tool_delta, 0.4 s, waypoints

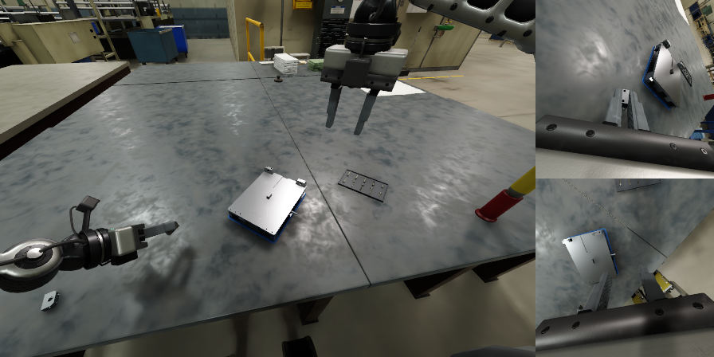R 149 166 339, 0 100 0, 85 0 -53, 44. L -246 396 258, 52 53 67, 83 -51 -24, 10. Base. Head -10 42. Camera 458, 0 67 74, 100 0 0

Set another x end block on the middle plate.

R500500501 L504497501519514503490 B500500500
